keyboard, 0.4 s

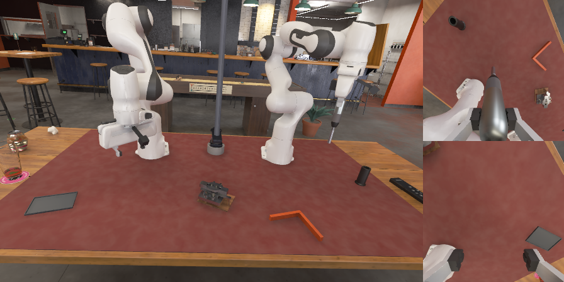R -270 377 720, 0 100 1, -69 0 -73, 80. L 528 191 862, 1 100 0, -58 1 -81, 32. Camera 597, 3 41 91, 100 -6 0

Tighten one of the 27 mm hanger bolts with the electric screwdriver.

L> a63 r6 s14 e34 x31
